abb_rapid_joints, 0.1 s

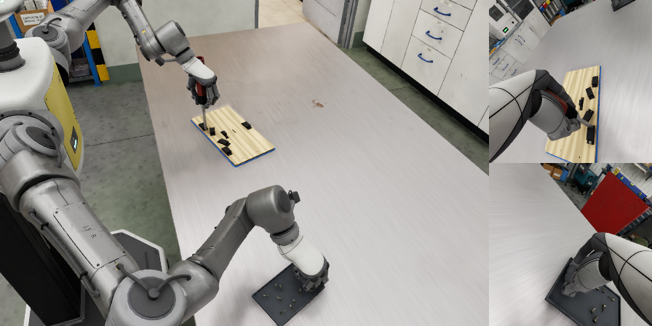R joints 43 73 -62 114 38 -87 116, 607 -463 6, 3 2 -100, 50 -87 0, 0, tips 19 45 122, 20 57 123, 7 48 69, -11 46 62. L joints 79 81 -89 143 55 -47 54, 506 184 126, -4 2 -100, -77 64 4, 19, tips 15 -31 133, 20 -68 135, 4 -66 133, -11 -46 60. Torso joints 607. Base. Camera 327 -848 794, 22 70 -67, 95 -30 0
T_ROB_R: MoveAbsJ [42.7,73.4,-62.4,113.5,37.7,-87.3,116.5], vmax, fine, tool0;
T_ROB_R: g_MoveTo 0.0;
T_ROB_R: Set_thumb [18.8,45.2,122.1];
T_ROB_R: Set_index [19.9,56.8,122.8];
T_ROB_R: Set_middle [7.3,48.5,69.3];
T_ROB_R: Set_ring [-10.7,46.0,62.0];
T_ROB_L: MoveAbsJ [79.4,80.7,-89.4,142.6,54.6,-47.1,54.1], vmax, fine, tool0;
T_ROB_L: g_MoveTo 19.3;
T_ROB_L: Set_thumb [15.5,-31.5,133.5];
T_ROB_L: Set_index [19.6,-67.6,135.3];
T_ROB_L: Set_middle [4.2,-66.5,133.2];
T_ROB_L: Set_ring [-11.2,-46.4,60.4];
Set_torso [606.6];
Set_base [0.0,0.0,0.0];

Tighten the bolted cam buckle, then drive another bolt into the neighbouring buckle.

T_ROB_R: MoveAbsJ [42.6,73.3,-62.5,113.4,37.7,-87.2,116.5], vmax, fine, tool0;
T_ROB_R: Set_thumb [16.8,50.3,120.1];
T_ROB_R: Set_index [19.9,53.1,121.9];
T_ROB_R: Set_middle [7.3,48.5,69.2];
T_ROB_R: Set_ring [-10.7,46.1,62.0];
T_ROB_L: MoveAbsJ [79.8,80.8,-89.3,142.6,55.3,-47.2,53.9], vmax, fine, tool0;
T_ROB_L: g_MoveTo 4.6;
T_ROB_L: Set_thumb [11.5,-75.5,112.4];
T_ROB_L: Set_index [21.5,-41.1,123.9];
T_ROB_L: Set_middle [5.2,-51.2,126.0];
T_ROB_L: Set_ring [-11.2,-45.6,60.8];
